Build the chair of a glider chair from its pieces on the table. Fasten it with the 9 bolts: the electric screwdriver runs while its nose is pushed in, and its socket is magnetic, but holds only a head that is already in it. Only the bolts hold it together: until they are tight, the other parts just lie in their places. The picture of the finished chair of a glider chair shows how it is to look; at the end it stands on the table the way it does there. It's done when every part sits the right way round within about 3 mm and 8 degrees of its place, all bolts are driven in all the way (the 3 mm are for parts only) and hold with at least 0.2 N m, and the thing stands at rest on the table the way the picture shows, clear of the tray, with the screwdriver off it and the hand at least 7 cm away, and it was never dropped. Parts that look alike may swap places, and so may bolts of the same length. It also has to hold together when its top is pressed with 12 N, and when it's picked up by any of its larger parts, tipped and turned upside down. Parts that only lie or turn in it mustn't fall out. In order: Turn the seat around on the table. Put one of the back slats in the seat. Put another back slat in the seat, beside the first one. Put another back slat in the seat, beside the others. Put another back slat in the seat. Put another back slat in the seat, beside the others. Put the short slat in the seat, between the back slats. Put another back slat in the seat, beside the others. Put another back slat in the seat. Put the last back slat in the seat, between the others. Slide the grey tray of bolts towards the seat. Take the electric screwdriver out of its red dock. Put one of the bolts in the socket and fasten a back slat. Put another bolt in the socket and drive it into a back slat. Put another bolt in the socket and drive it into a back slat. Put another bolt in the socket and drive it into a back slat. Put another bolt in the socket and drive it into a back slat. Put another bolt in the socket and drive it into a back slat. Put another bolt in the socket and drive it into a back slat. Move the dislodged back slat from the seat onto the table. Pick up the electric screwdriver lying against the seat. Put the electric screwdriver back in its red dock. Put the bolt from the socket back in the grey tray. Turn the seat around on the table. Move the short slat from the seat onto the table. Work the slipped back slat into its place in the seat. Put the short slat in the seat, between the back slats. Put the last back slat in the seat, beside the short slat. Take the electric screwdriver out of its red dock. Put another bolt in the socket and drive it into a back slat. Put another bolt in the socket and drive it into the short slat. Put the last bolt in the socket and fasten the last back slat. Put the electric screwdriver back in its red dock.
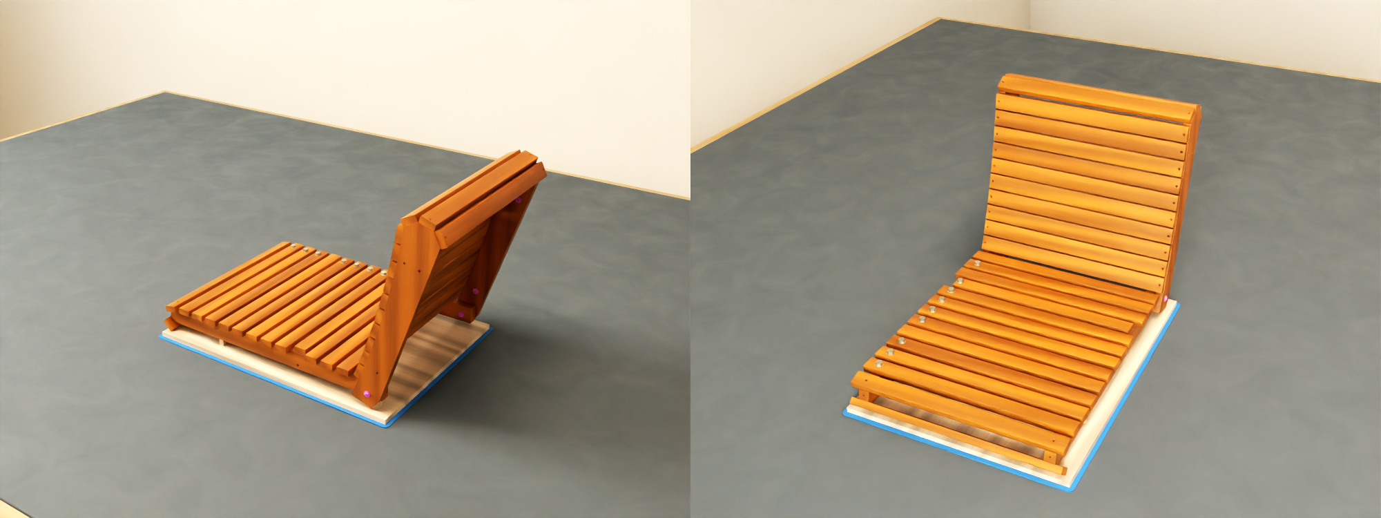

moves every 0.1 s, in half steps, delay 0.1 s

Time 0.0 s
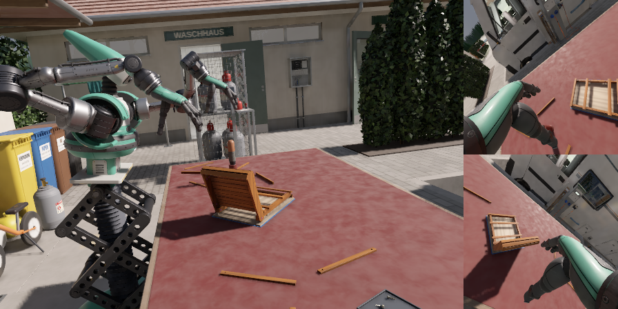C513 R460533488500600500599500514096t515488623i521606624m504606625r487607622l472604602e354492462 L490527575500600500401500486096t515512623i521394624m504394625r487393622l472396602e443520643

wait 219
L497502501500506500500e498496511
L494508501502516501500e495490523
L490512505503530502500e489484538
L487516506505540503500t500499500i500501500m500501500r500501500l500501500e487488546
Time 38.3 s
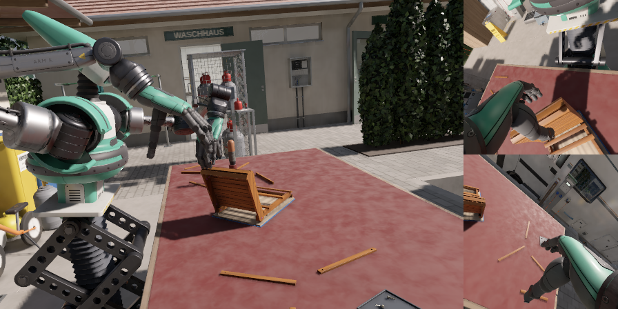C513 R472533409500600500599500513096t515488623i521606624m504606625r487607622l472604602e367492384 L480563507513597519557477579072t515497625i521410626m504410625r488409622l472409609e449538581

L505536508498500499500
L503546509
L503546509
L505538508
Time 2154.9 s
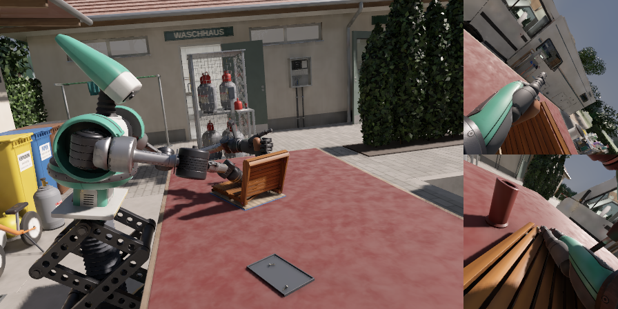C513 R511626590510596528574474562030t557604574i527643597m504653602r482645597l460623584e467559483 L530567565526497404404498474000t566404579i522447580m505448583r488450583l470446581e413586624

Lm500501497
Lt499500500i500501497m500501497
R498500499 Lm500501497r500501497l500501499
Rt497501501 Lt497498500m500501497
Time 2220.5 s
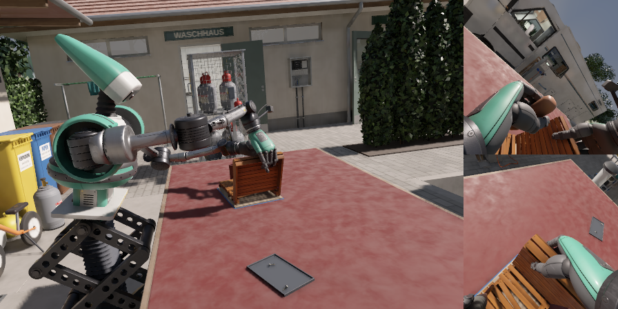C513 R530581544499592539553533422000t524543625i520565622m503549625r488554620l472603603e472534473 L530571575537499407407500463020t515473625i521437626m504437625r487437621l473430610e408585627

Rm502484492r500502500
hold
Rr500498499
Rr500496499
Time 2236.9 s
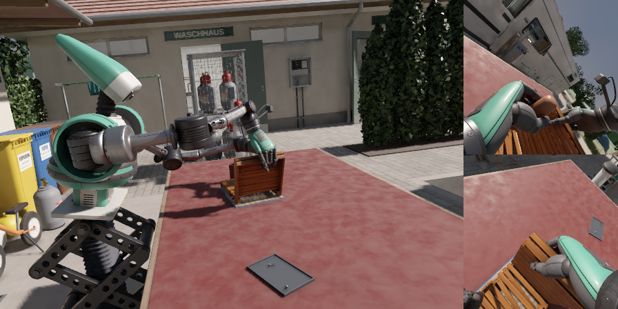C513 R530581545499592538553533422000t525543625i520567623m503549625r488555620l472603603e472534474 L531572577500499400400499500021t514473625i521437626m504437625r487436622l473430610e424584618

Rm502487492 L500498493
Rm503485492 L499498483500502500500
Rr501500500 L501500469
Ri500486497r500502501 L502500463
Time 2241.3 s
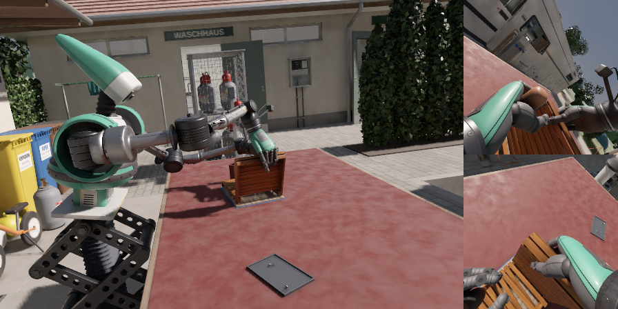C513 R530580545498591541553536423000t525544625i519567623m503550625r488554621l472603603e472534472 L532572565499499400400500501017t515469624i521437626m504437625r487437621l473435609e425586614

Rr500498499
hold
Rr501500500
Rr501500500
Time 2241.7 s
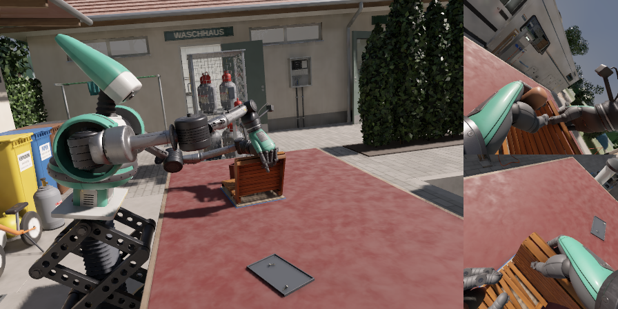C513 R530580544498591541553535423000t525544625i519566623m503550626r488553620l472603603e472534472 L532572565499499400400500501017t515469624i521437626m504437625r487437621l473435609e425586614

Rr500499500
Rr500496499
hold
Rr501500500
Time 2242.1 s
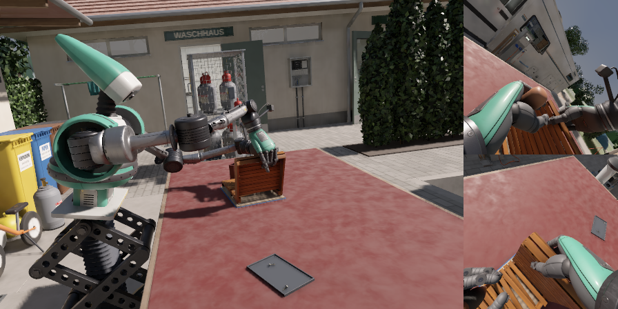C513 R530580544498591541553536423000t525544625i519566623m503550626r488554621l472603603e472534472 L533572565499499400400500501017t515469624i521437626m504437625r487437621l473435609e425586614

Rr500504501
hold
Rr500499500
Rr501495498
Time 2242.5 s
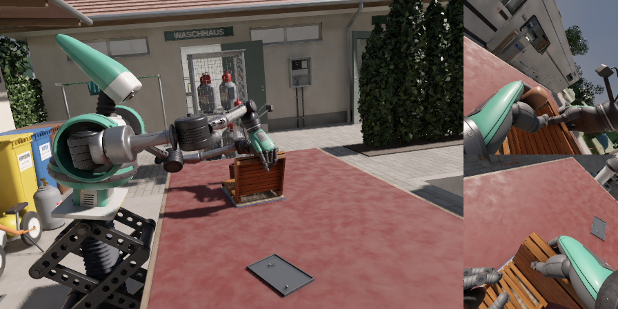C513 R530580545498591541553535423000t525544625i519567623m503550625r488557621l472603603e472534472 L532572565499499400400500501017t515469624i521437626m504437625r487437621l472435609e425586614

hold
Rr500499499
Rr500499500
hold
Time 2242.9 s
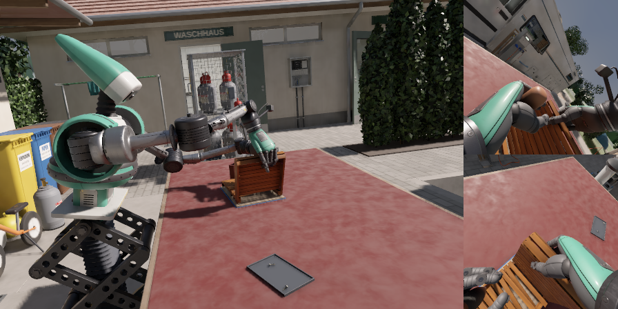C513 R530580545498591541553536423000t525544625i519566623m503550626r488554620l472603603e472534472 L532572565499499400400500501017t515469624i521437626m504437625r487437621l472434609e425586614

Rr500498499
Rr500499500
Rr500501500
Rr501500500
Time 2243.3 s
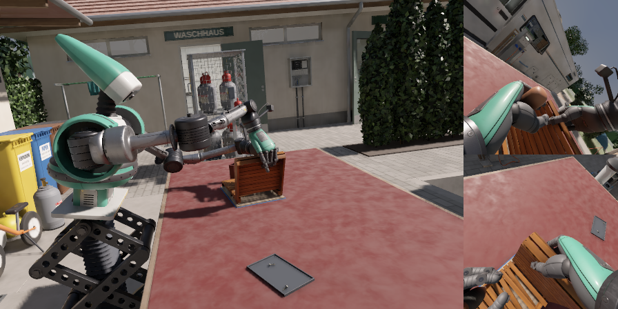C513 R530580545498591542553536424000t525544625i519566623m503550626r488553620l472603603e472534472 L533572565499499400400500501017t515469624i521437626m504437625r487437621l473434609e425586614

Rr501500500
Rr500498499
Rr500496499
hold
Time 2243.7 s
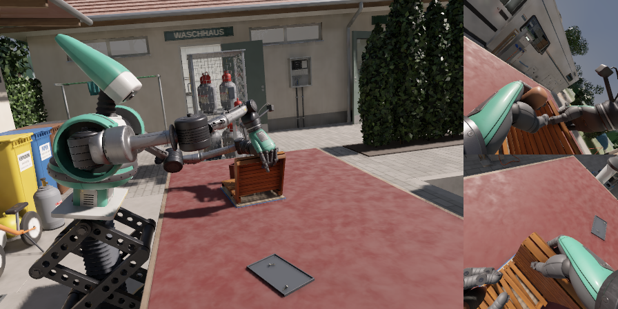C513 R530580544498591541553536423000t525544625i519566623m503550626r488556621l472603603e472534472 L532572565499499400400500501017t515469624i521437626m504437625r487437621l473435609e425586614

Rr500499500
Rr500504501
Rm502487493
Rm503484492r500502500
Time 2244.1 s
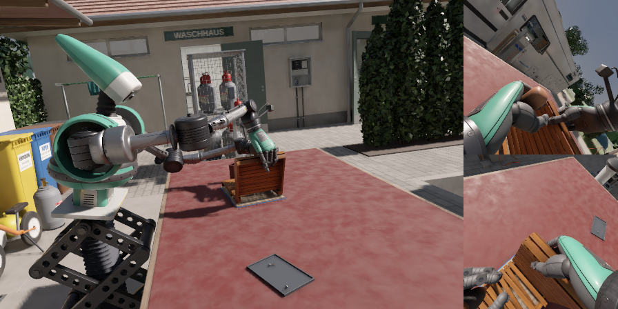C513 R530580545498591541553535423000t525544625i519567623m503550626r488553621l472603603e472534472 L533572565499499400400500501017t515469624i521437626m504437625r487437621l473435609e425586614

Rm502484492r501496499
Rr501496498
hold
Rr500501500
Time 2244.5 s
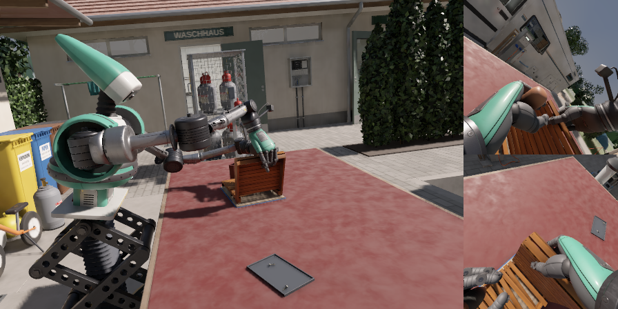C513 R530580545498591541553535423000t525544625i519566623m504550626r488553620l472603603e472534472 L533572565499499400400500501017t515469624i521437626m504437625r487437621l473434609e425586614

Rr500499500
hold
Rm501485492
Rt497543472m501487492r499501501
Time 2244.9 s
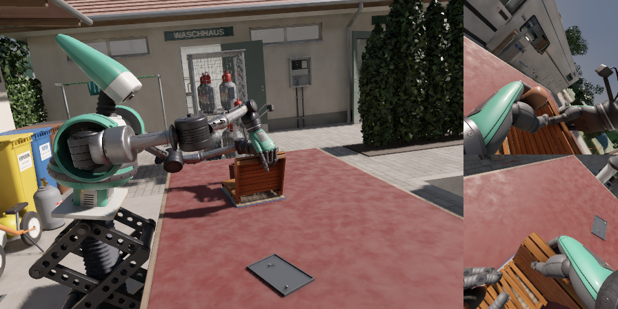C513 R530580544498591542553536423001t526543625i519567623m504551626r489552619l472603603e472534472 L533572565499499400400500501017t515469624i521437626m504437625r487437621l473434609e425586614

Rt497544472m501485492r499502501
Rt497544472m500483491r499503501
Rm500483492r500503501 L498498499
hold
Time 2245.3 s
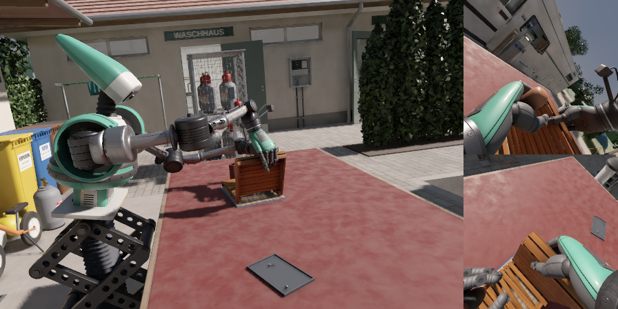C513 R530580545498591541553536423000t525544625i519567623m505551626r488553620l472603603e472534472 L533572565499499400400500501017t515469624i521437626m504437625r487437621l473435609e425586614

Rr500499500
Rr500498499
hold
Rr500501500
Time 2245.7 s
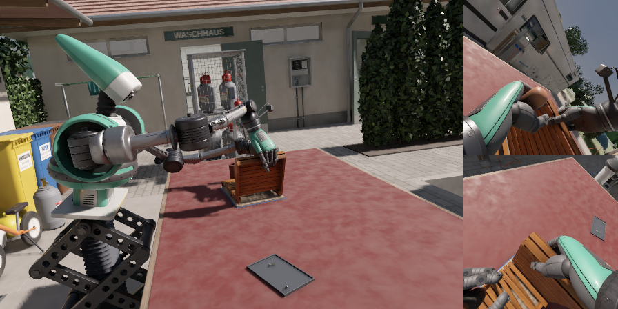C513 R530580545498591541553535423000t525544625i519567623m504550626r488554621l472603603e472534472 L532572565499499400400500501017t515469624i521437626m504437625r487437621l473435609e425586614

Rr500501500
Rr501500500
Rr500498499
hold
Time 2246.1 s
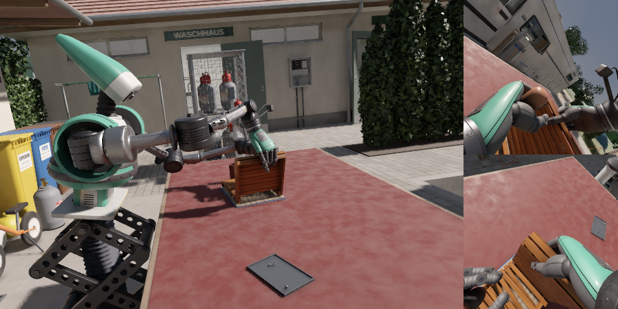C513 R530580545498591541553535423000t525544625i519566623m504550626r488554620l472603603e472534472 L532572565499499400400500501017t515469624i521437626m504437625r487437621l473434609e425586614

hold
hold
hold
Rr500500501
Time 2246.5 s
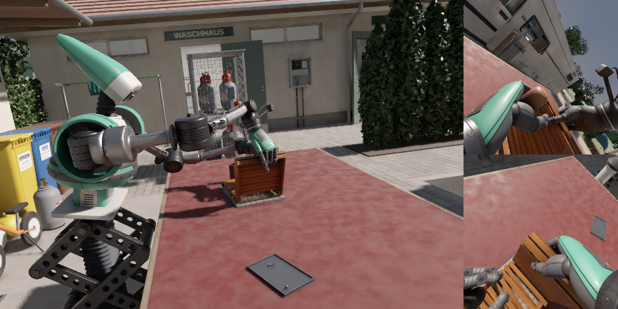C513 R530580544498591541553536423000t525543625i519567623m504550626r488552619l472603603e472534472 L532572565499499400400500501017t515469624i521437626m504437625r487437621l473434609e425586614

hold
Rr500501501
Rr500504501
hold
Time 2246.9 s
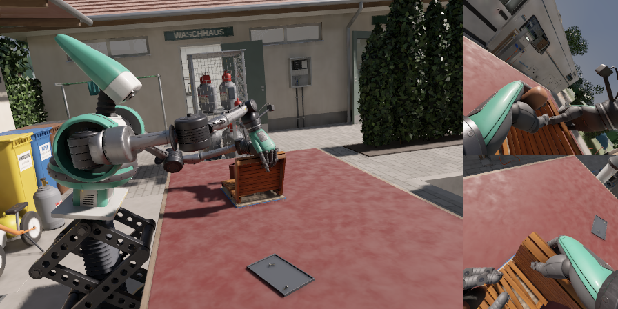C513 R530580544497591542553537424000t525544625i519566623m504551626r488552620l472603603e472534472 L532572565499499400400500501017t515469624i521437626m504437625r487437621l473434609e425586614

Rr500502500
Rr500497499 L499498504
Rr501496498 L501496517502498501500
L502496530
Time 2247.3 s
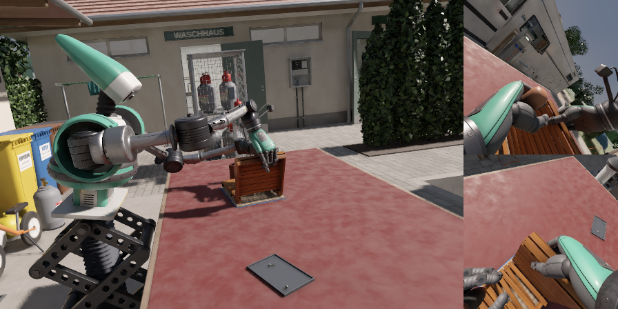C513 R530580544498591541553536423000t525544625i519566623m504550626r488555621l472603603e472534472 L532572565499499400400500501017t515469624i521437626m504437625r487437621l473435609e425586614

Rr500499500 L503498540
Rr500499500 L501500542
L502500537
Rr500502501 L504500531
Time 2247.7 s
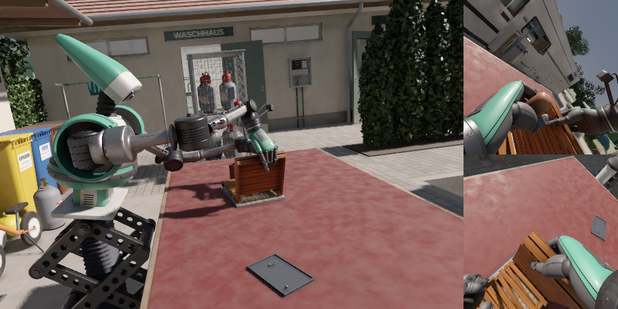C513 R530580545498591541553536423000t525544625i519566623m504550626r488552620l472603603e472534472 L533572572500499400400500500016t515469624i521437626m504437625r487437621l473435609e425584616

L504500519
L503498514
Rm501486492 L504498512
Rm502483491 L504498512
